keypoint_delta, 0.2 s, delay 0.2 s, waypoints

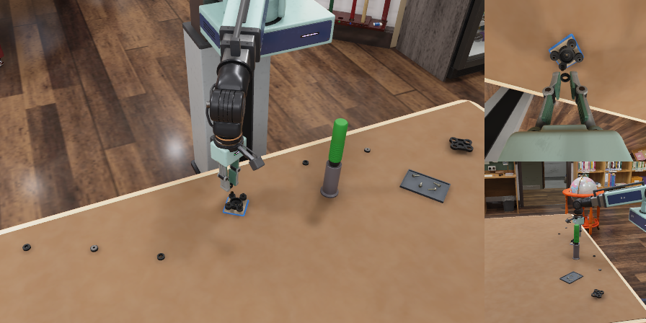R -31 811 853, 0 100 1, -68 0 -73, 17. Base. Camera 879, 0 66 75, 100 0 0

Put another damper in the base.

R504517501497499497505499505 B500500500
